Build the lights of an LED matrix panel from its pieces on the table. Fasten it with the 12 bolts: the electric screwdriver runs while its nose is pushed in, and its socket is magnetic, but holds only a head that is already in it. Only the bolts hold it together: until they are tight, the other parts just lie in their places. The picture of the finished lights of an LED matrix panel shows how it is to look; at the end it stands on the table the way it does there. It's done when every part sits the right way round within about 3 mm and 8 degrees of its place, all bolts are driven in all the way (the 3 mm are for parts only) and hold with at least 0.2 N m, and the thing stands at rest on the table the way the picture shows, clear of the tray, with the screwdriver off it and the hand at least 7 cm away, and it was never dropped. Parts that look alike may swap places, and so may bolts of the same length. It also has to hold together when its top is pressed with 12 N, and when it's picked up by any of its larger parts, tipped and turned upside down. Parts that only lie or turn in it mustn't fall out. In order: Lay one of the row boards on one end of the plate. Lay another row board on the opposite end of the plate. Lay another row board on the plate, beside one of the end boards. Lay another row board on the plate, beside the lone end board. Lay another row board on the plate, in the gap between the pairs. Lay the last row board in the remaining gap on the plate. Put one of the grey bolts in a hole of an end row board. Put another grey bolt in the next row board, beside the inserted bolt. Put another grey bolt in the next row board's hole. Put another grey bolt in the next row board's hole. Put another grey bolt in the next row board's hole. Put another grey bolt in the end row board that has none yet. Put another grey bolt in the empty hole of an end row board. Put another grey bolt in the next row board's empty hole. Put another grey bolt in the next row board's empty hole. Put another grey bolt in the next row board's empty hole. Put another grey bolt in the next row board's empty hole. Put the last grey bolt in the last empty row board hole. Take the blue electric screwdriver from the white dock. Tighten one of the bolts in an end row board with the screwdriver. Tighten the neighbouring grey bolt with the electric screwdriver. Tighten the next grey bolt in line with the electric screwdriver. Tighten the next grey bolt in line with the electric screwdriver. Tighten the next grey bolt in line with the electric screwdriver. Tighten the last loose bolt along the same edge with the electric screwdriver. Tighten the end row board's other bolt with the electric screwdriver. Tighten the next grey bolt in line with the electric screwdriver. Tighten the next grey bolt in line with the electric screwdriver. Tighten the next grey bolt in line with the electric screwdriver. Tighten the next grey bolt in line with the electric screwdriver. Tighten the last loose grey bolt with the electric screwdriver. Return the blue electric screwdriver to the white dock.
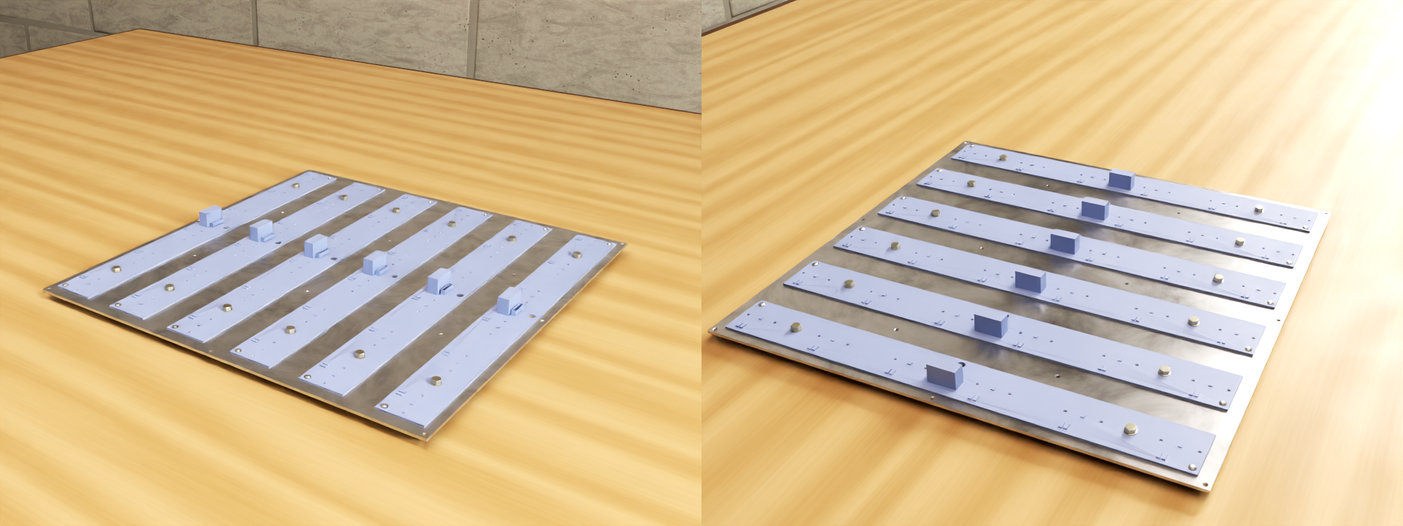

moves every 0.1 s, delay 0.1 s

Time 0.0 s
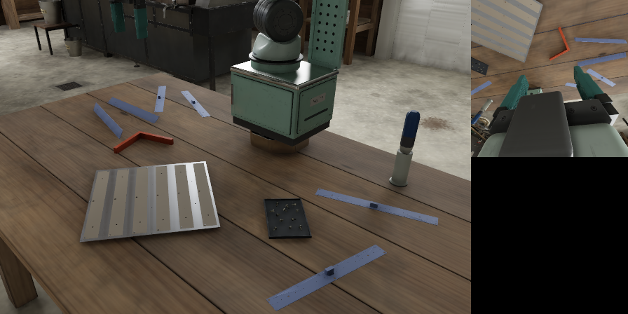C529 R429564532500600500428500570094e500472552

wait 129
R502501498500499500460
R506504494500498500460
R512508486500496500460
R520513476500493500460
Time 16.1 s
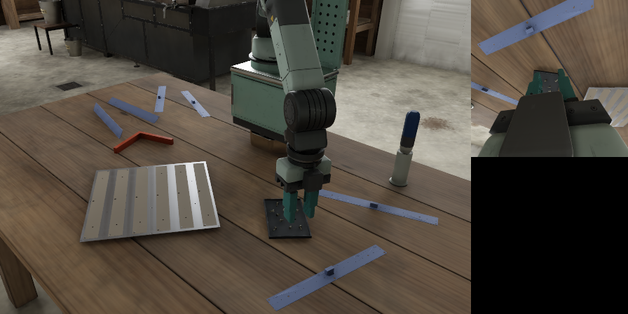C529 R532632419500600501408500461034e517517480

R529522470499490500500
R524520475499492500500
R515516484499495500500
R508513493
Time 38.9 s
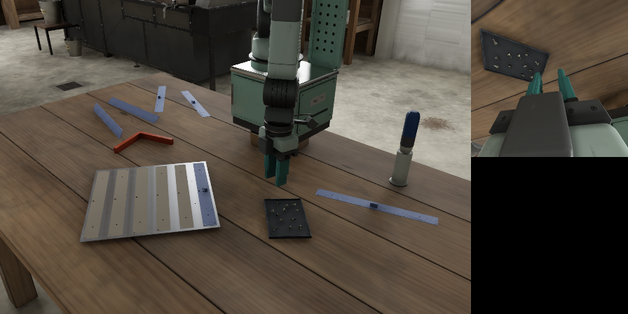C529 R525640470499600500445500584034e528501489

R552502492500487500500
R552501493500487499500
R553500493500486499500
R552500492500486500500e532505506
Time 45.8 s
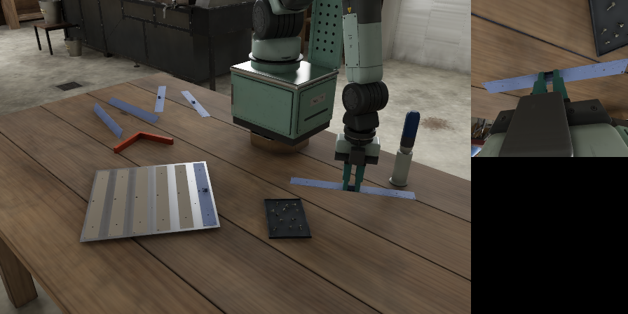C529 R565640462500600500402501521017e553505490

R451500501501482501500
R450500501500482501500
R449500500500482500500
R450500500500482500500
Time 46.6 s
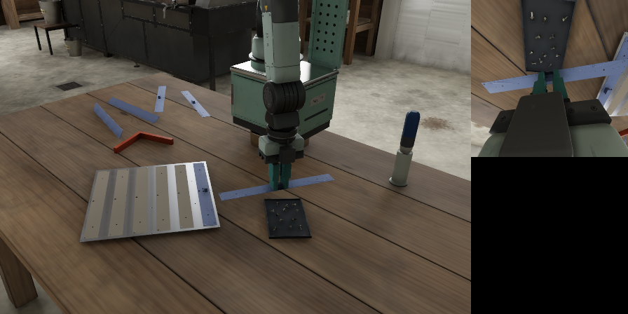C529 R521640463500600500406500466017e516503488

R452501502500482500500
R451500502500482500500
R451500501500482500500
R450500500500482500500
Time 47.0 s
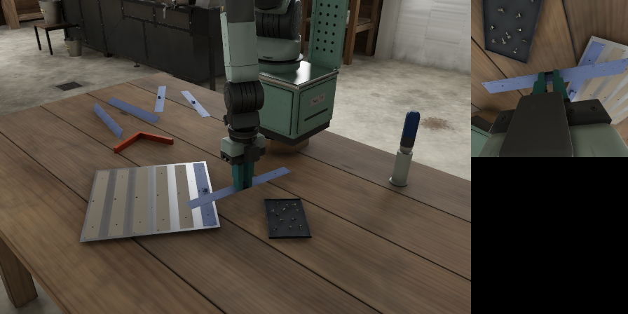C529 R500640464500600500419500442017e496505493

R450500500500482500500
R452500501500482500500
R452499502500482501500
R453499502500482501500
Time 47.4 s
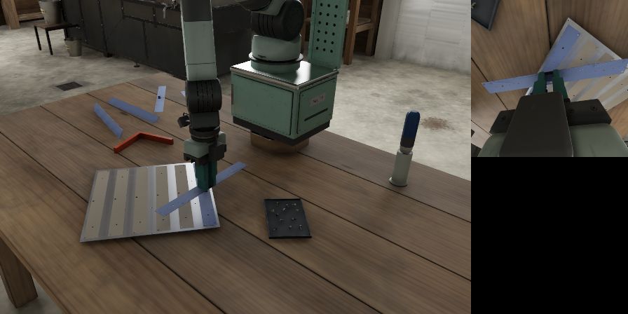C529 R478640464500600500438500422017e477509503

R451499502500481500500
R450500502500481500500
R450501502499482500500
R449500502499482500500
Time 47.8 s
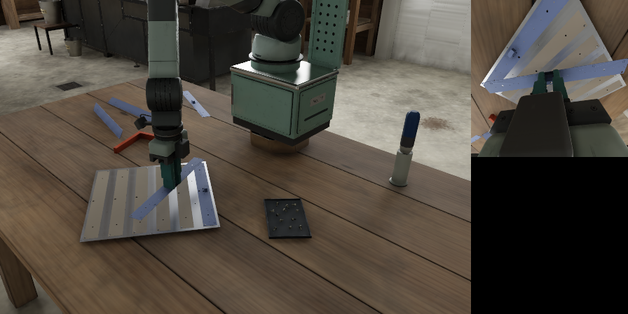C529 R457639465500600500462500407017e462515514

R449500501500482500500
R448500501500481501500
R451501501500482501500
R451502501500482500500
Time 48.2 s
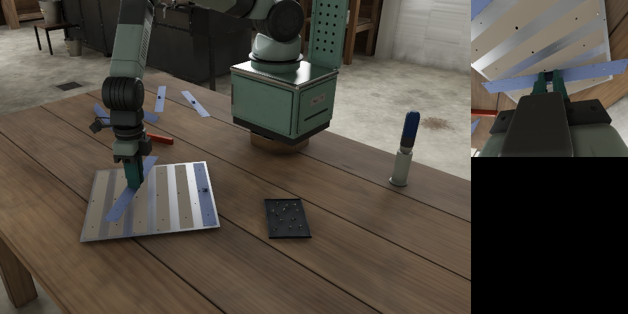C529 R432639466500600500492500400017e450528524

R454505501500483500500
R466511501499487501500
R480516500500492501500
R490516499500496501500
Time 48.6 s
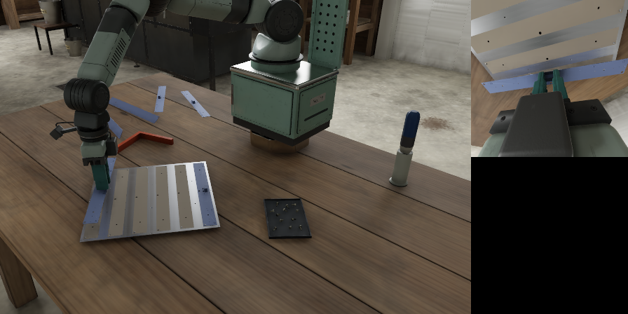C529 R416642467500600500513500401017e446537527

R498512499
R500506500
R501502500
hold
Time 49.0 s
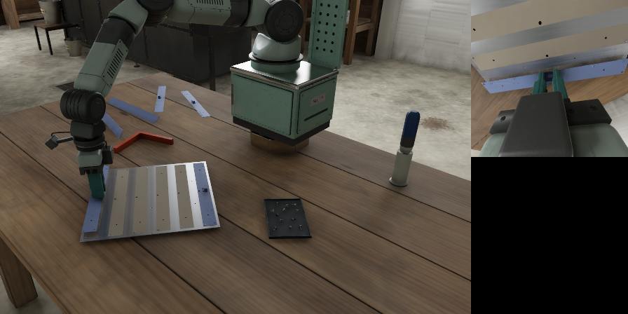C529 R413647467499600500516500401017e445542526

R500500500500500499500
hold
hold
hold
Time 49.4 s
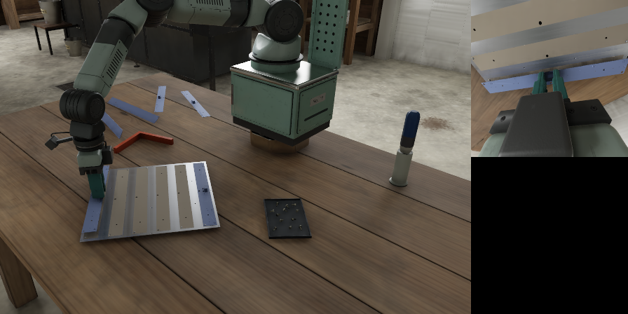C529 R413647467500600500516500401017e445542526

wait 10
R500501499
R501504498
R501506498500499501500
R500506500
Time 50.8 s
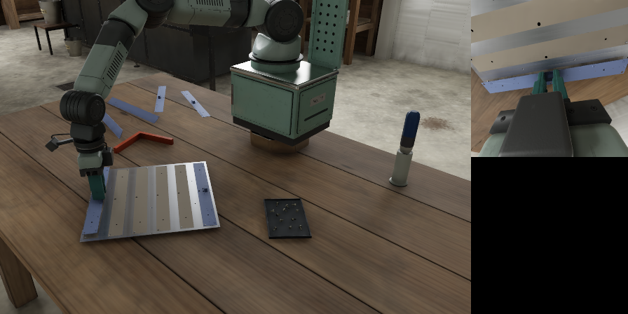C529 R413648466500600500517500401017e445543525

R499505500
R499504500
R500504501
hold
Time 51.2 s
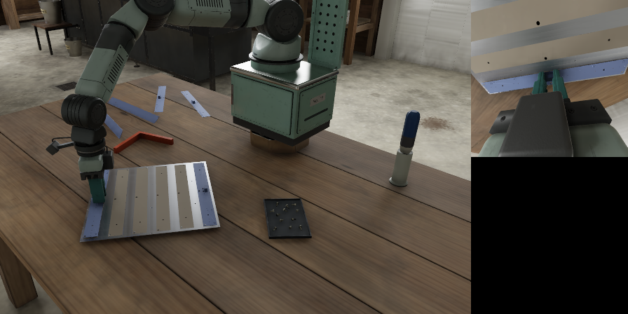C529 R413651466499600500517500402017e445544525

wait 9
R500500500500500500514
R500500500500500500511
hold
hold
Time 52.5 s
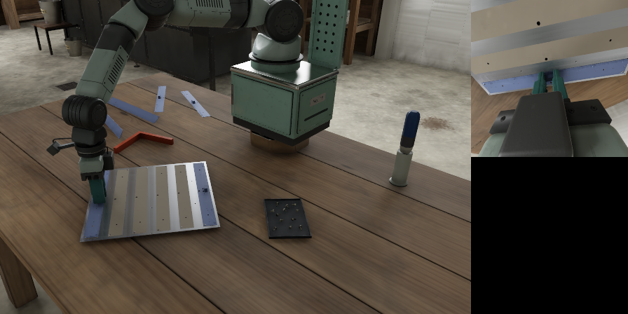C529 R413651466499600500517500401022e445544525

hold
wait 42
R500498500
R500492500
R502484503500500500506
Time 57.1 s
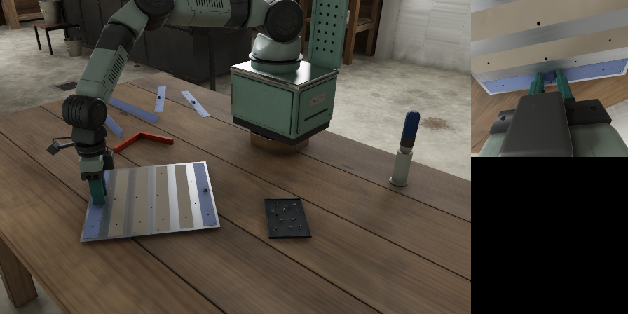C529 R413649466499600500517500401028e445543525

R508476514
R514474527500499500500
R519481539e500464532
R521492546500498499500
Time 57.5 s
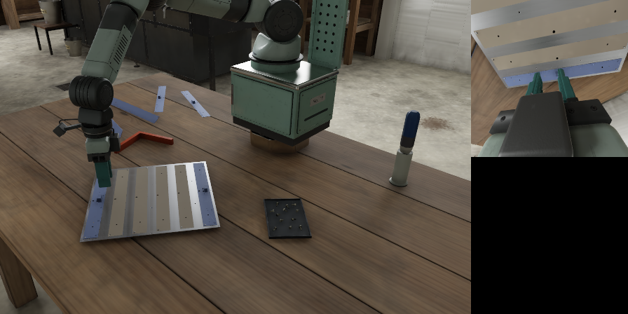C529 R419640477499600499518500402034e445529534

R524498549500498499500
R524500548501498499500
R524500549501498500500
R524500548500498500500
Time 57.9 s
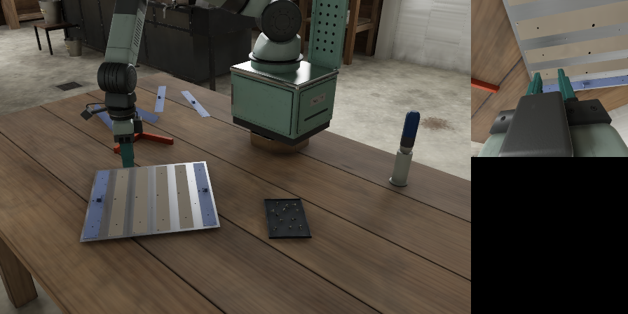C529 R428640495499600500521500402034e447520544

R525500548
R524501549500498499500
R522501549
R520501550501498500500
